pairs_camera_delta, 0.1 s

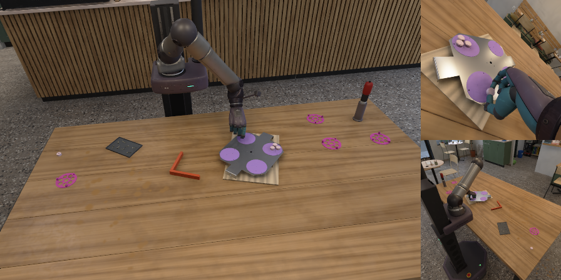R 142 -20 1363, 4 78 62, 7 62 -78, 7, tips 17 31 107, 18 61 108, 6 45 65, -10 42 58, -21 41 53. Base. Camera 877, -4 -78 -62

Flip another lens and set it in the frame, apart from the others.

position x=+0 y=+9 z=+6 rotation rx=-0.2 ry=-0.1 rz=+0.1 grip=-7 thumb thumb_x=+0 thumb_y=+2 thumb_z=-1 index index_x=+1 index_y=-4 index_z=-2 middle middle_x=+0 middle_y=+0 middle_z=+0 ring ring_x=+0 ring_y=+0 ring_z=+0 little little_x=+0 little_y=+0 little_z=+1 | base forward=+0 left=+0 turn_left=+0.0
